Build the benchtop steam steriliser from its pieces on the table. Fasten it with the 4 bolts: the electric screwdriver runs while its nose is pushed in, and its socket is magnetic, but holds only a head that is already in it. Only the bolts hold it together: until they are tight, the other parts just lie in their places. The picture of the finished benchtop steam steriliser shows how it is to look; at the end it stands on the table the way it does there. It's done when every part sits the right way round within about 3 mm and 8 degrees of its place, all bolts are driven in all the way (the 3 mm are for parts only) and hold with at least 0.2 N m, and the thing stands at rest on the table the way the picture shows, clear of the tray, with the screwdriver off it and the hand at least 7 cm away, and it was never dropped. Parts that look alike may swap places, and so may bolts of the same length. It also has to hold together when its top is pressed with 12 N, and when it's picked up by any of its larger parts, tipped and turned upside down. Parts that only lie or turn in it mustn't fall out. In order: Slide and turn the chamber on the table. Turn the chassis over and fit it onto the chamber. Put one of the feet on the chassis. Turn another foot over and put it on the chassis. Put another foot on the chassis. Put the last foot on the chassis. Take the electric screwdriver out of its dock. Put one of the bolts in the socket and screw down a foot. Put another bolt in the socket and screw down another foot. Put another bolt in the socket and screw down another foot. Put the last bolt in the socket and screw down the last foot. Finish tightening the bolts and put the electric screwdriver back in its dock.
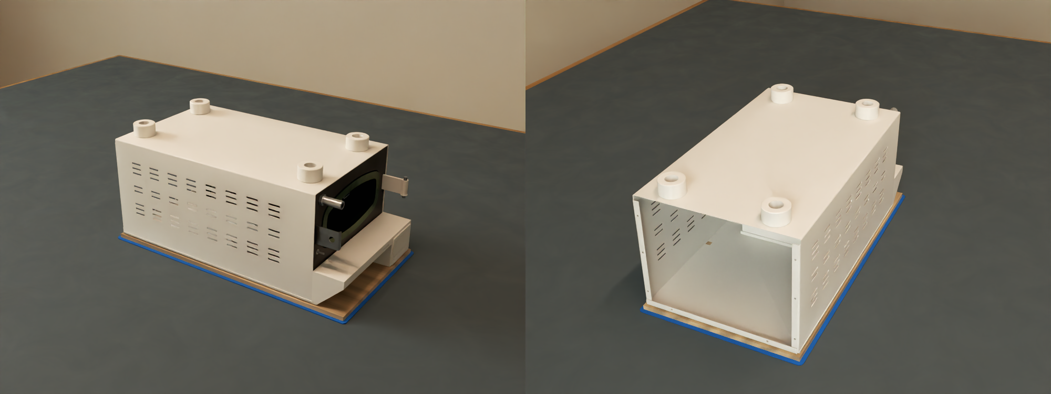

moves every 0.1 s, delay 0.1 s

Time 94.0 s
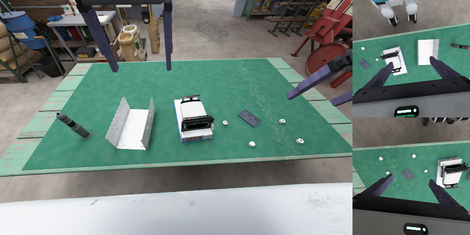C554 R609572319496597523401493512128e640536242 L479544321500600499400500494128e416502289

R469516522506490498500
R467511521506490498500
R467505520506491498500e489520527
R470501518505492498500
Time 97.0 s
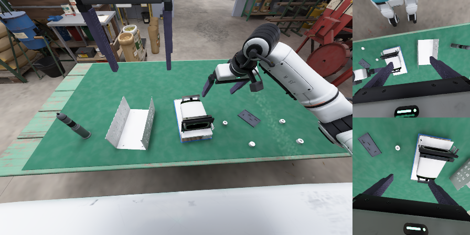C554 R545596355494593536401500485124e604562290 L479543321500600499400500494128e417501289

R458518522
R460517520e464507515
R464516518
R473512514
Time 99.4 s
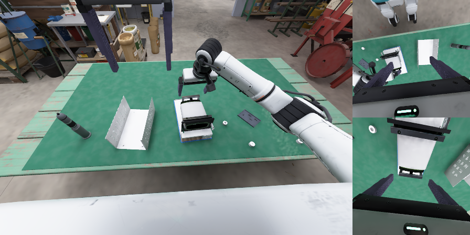C554 R523606367494593537401500485124e584564298 L479544321500600499400500494128e417502289

R500518508500499501500
R501520509
R500520508500500500500
R499519507
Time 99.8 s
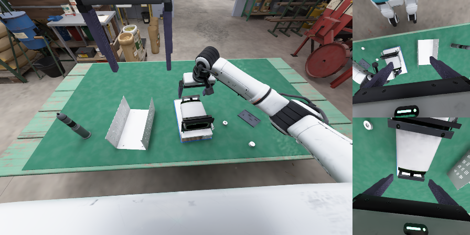C554 R523615370493593537401499484124e582566297 L479544321500600499400500494128e416502289

R499517507e494508497
R500515506
R499510504
R500505502
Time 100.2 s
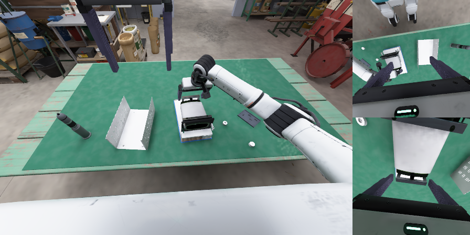C554 R522621373493593537401499484124e580569297 L479544321500600499400500494128e417502289

hold
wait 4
R500500500500500500460
R500500500500500500460
R500500500500500500460
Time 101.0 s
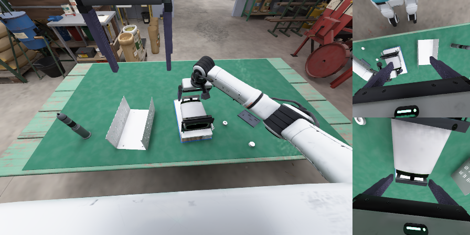C554 R522622373493593537401499484116e580569297 L479544321500600499400500494128e417502289

hold
R500499500500500500460
R501499500500500500490
R501499500500500500490
R501499500500500500490
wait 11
R501496499502500500500
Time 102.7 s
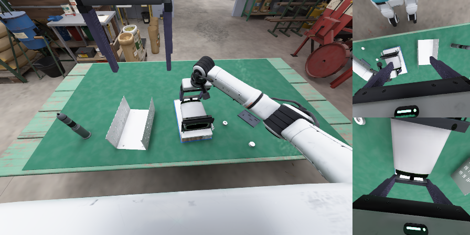C554 R522622373493593537401499484103e580569297 L479544321500600499400500494128e417502289

R501494497503500500500
R501492496503500500500
R501490494503500500500
R501488494503500500500
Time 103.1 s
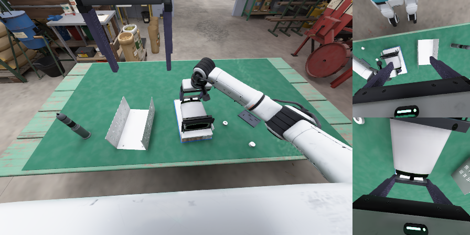C554 R522621372493591541401499485103e582570295 L479544321500600499400500494128e417502288

R503484495503501500500
R507488504502506500500
R512492513501511500500
R515493517501515500500
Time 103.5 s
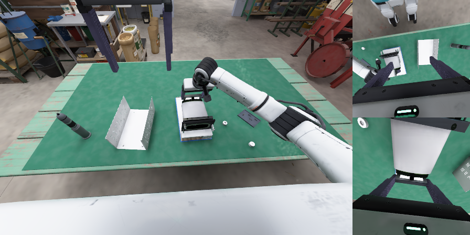C554 R526618373497590543400500493103e583569295 L479544321500600499400500494128e416502289

R517492517501517500500
R518493515501518500500
R518495513501519500500
R517496510500518500500
